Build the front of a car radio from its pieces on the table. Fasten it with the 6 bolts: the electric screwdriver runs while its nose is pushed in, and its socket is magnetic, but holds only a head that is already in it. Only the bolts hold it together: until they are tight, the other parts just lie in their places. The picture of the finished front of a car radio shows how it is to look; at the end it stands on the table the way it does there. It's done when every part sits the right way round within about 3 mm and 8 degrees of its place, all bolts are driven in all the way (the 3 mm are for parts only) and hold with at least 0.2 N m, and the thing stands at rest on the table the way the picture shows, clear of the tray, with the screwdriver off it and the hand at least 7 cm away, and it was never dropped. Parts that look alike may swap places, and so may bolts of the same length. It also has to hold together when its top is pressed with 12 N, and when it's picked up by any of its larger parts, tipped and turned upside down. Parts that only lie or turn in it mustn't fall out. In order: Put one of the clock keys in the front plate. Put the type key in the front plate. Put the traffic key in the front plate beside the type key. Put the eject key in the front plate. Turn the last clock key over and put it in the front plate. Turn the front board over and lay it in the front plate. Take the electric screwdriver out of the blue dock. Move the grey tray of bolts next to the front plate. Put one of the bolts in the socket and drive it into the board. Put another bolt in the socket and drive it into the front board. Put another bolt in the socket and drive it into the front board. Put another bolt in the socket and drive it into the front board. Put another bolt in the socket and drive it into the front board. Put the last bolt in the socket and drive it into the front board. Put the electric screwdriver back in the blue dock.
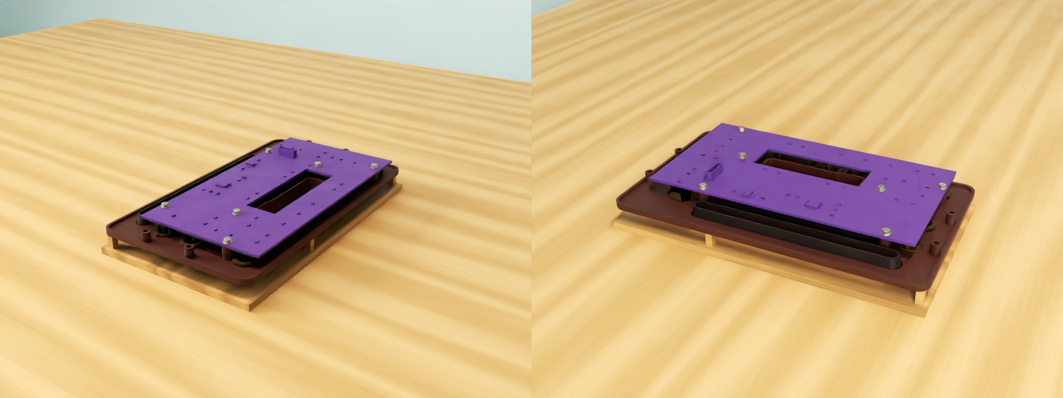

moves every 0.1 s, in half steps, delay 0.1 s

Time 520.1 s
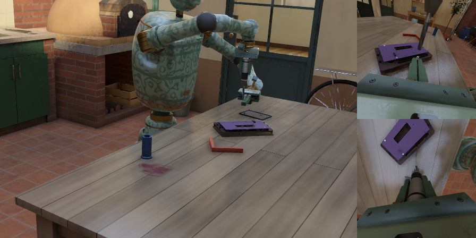C518 R583608784500600499404500526031e529544736 L585647787461521410408500540002e593610903

L493502487
L497500495
L498500498
L498500498
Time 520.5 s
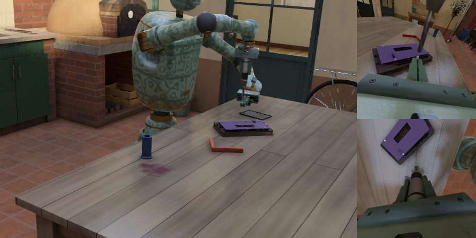C518 R583608784500600499404501526031e529544736 L584648784462520410408500539002e593612901

hold
L500500500
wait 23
L498498500
L498494498
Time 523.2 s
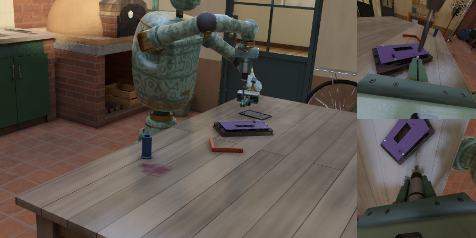C518 R583608784500600499404500526031e529544736 L584648784462520410408500539002e593612900

L498490498
L498488498
L497486497
L497486497
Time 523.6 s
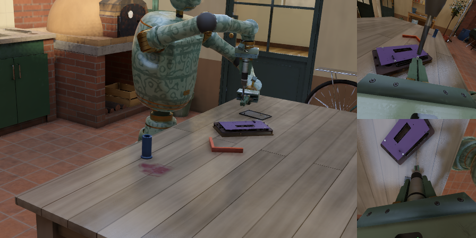C518 R583608784500600499404500526031e529544736 L583646784462520410408500539002e593611900

R498496500500494500500 L498490498
R500496500500480500500 L498494500
R500496500500460500500 L500496500
R498498500500436500500 L500496500
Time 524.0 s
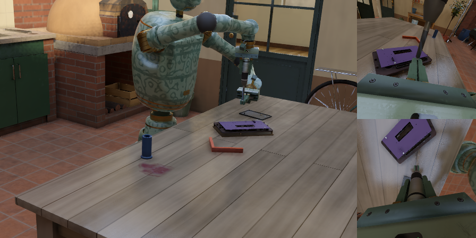C518 R583608784500600499401500510031e529544736 L584644783462520410408500539002e594610900

R498498500498420500500
R498498500498414500500
R498498500500414500500
R498498500500414500500 L498498500
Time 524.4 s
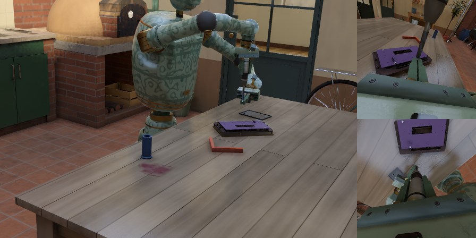C518 R583608783501600499414500449031e529543737 L584644783462520410408500539001e594610900

R500498500500412500500 L498498500
R500498502500414500500
R500498502500420500500 L498498500
R498496500500436500500
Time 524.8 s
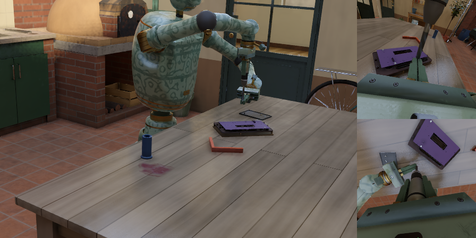C518 R583608783501600499457500410031e529543737 L583644783462520410408500539001e594610900

R498496500500458500500
R498498500500480500500
hold
hold
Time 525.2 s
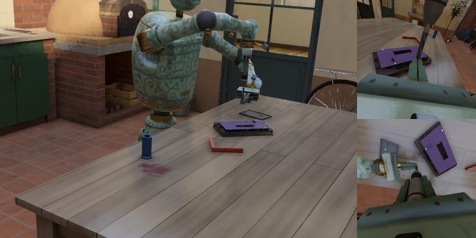C518 R583608783501600499482500402031e529542737 L583644783462520410408500539001e594610900

L498500500
hold
hold
hold
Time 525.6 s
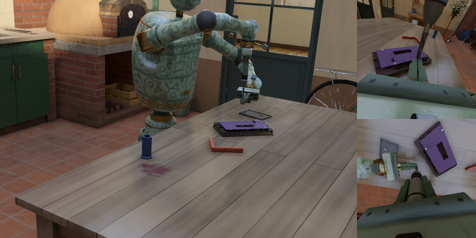C518 R583608783501600499482500402031e529542737 L583644783462520410408500539001e594610900

hold
hold
hold
hold
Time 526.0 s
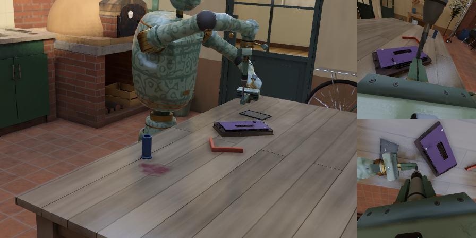C518 R583608783501600499482500402031e529542737 L583644783462520410408500539001e594610900

hold
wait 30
L498498502500500500514
L498498502500500500510
hold
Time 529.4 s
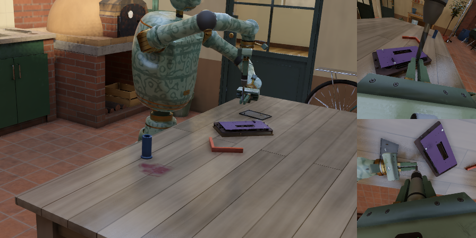C518 R583608783501600500482500402031e529543737 L583644783462520410408500539016e594610901

hold
hold
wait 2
R498496500
R498492500 L501500504
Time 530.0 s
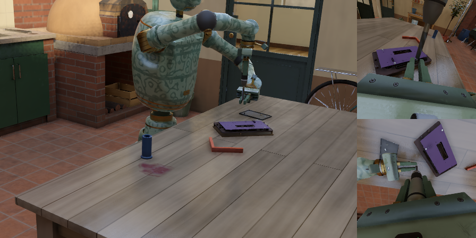C518 R583608783501600499482500402031e529542737 L583644783462520410408500539012e594610901

R496488499500502500500 L501502506502502498500
R493486495500504500500 L501506504503504497500
R484488485500514500500 L496508491507508494500
R474492475500524500500 L490512473510514492500e529478455
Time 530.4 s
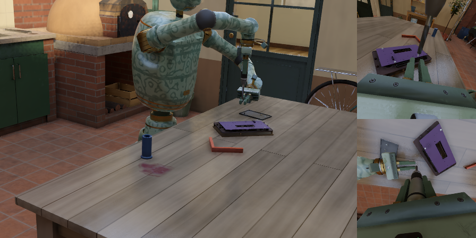C518 R582606782501600499477500403031e527541735 L583645783459524412409501542012e595609899

R461502461500536500500 L482514453518520488500
R450510449500544500500 L474514438523526485500
R447514444500548500500 L471514433523530483500
R445518444500550500500 L473516432522530481500
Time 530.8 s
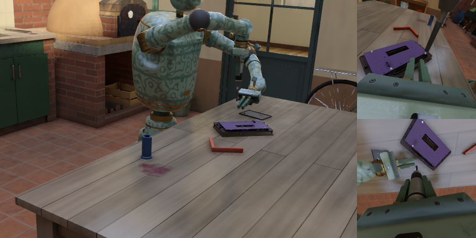C518 R572608771501600499447500415031e518541724 L578649770447541426419502559012e603601879

R447522446500550502500 L474518436523528483500
R452524447500548502500 L474522444519524486500
R458526456500540500500 L477524460512518491500
R467528468500530500500 L482524475507510494500
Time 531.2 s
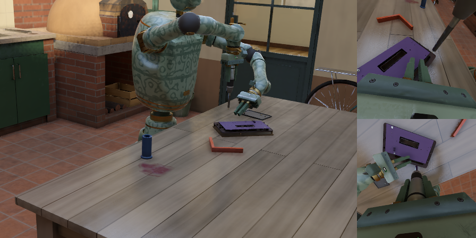C518 R562614761501600499423500436031e510544715 L574653759440555442431500572012e603596860

R480530482500520502500 L489518486
R490532492498510500500 L494512493
R495528497 L498506498
R498522500500500500500
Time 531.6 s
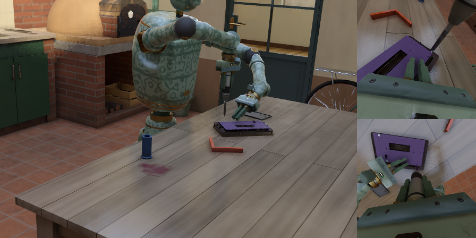C518 R559622757501600499415500447031e506549710 L572657756439557445433500574012e601598853

R496514501
R498506500
hold
hold
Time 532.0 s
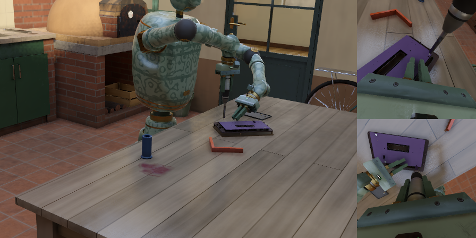C518 R558624757501600499415500447031e507550710 L572657756439557445433500574012e601598853

hold
L500500500
hold
R498498500 L498498500500502500500
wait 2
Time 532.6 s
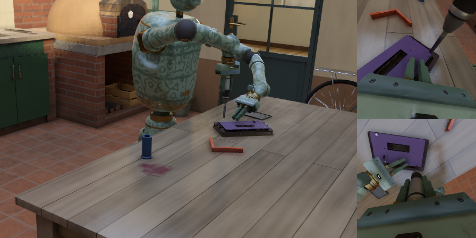C518 R558624757501600499415500447031e506550710 L572657756438557445433500575012e601598852

hold
hold
hold
hold
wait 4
